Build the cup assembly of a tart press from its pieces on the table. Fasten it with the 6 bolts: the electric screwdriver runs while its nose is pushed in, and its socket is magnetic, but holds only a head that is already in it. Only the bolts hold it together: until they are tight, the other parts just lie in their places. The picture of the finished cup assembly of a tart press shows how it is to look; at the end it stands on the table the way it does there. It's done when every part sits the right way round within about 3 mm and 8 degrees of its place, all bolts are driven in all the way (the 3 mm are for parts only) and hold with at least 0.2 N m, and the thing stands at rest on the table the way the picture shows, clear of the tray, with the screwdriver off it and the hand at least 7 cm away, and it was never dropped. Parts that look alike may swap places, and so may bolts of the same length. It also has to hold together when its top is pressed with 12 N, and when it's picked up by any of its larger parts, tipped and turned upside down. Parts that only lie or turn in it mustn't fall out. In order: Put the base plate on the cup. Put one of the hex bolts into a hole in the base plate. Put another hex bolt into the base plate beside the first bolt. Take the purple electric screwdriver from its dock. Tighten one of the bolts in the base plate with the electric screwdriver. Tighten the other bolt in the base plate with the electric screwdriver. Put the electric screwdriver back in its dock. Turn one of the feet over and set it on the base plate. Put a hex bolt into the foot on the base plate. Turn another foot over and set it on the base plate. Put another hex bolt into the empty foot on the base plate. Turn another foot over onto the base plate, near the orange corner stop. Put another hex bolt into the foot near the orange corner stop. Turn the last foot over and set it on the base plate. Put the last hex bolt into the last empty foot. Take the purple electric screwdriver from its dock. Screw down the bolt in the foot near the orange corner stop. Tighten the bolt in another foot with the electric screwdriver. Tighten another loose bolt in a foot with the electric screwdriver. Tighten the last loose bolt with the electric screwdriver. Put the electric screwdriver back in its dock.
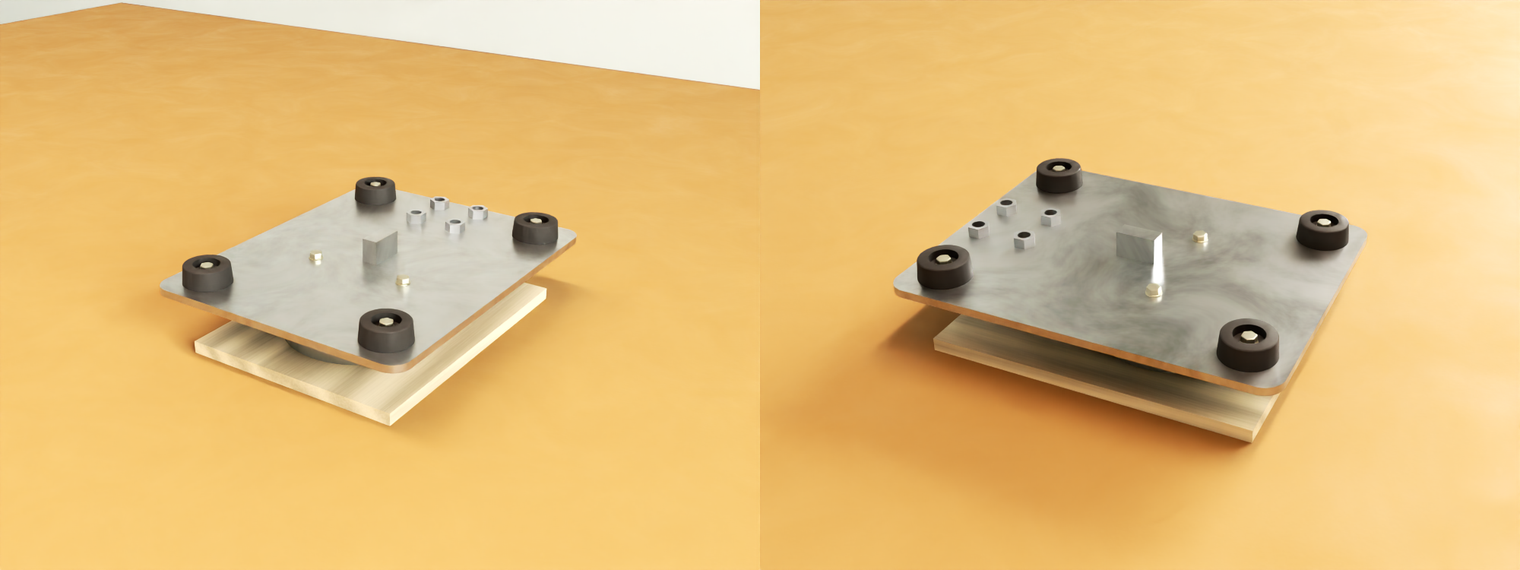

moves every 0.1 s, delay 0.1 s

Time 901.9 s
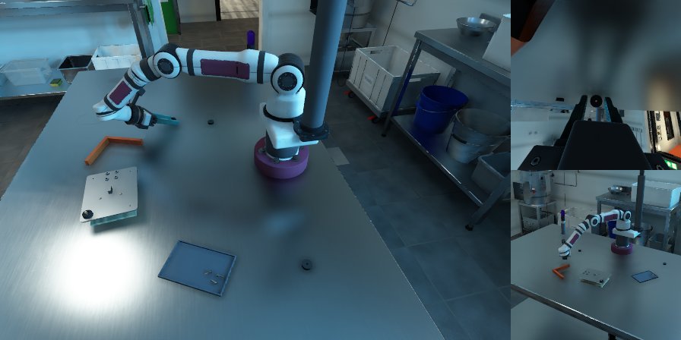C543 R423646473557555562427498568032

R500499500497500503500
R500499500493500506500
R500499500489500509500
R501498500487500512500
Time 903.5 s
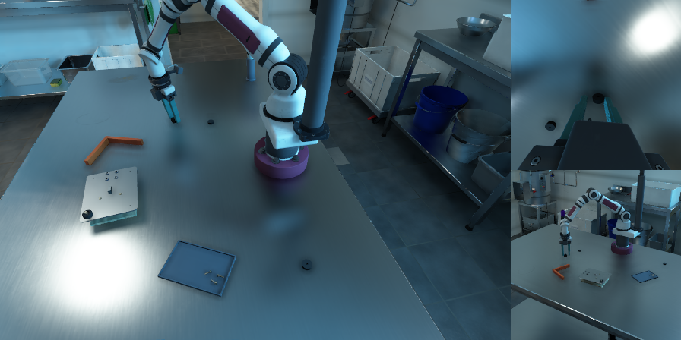C543 R424646473506600506427501568032

R500501500485500514500
R501501500485500514500
R500500500485500514500
R500501500485500514500
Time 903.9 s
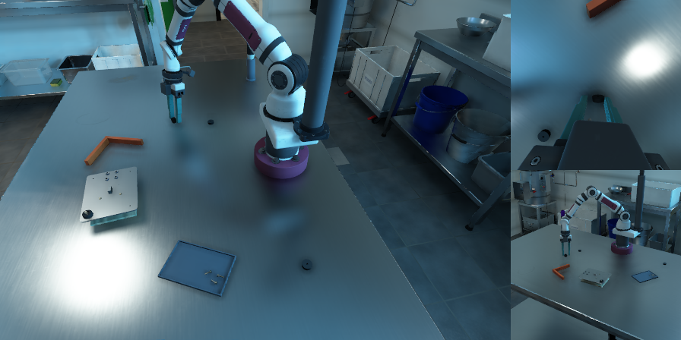C543 R424646473487598484427501568032

R500501500485500514500
R499502500485500513500
R499502500486500513500
R500501500489500511500
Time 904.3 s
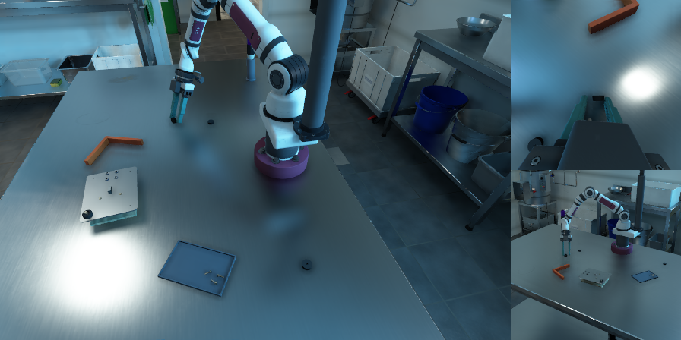C543 R424646473469588464427502568032

R500500500492500508500
R499500500496500504500
hold
hold
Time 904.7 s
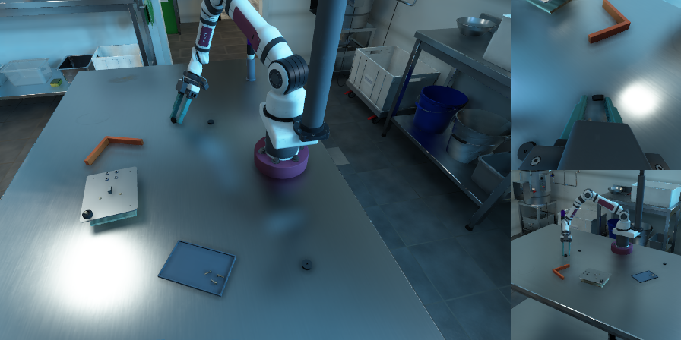C543 R423646472460579454426502568032

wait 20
R500500501
R499500502
R499502502
R499503502
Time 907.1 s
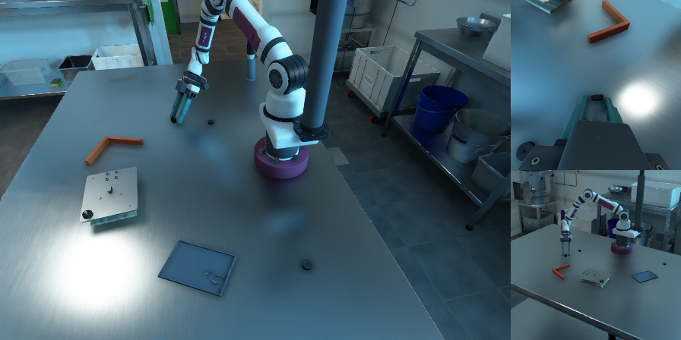C543 R423646473459579454426502568032

R500503501
hold
hold
R500502500500500500485
hold
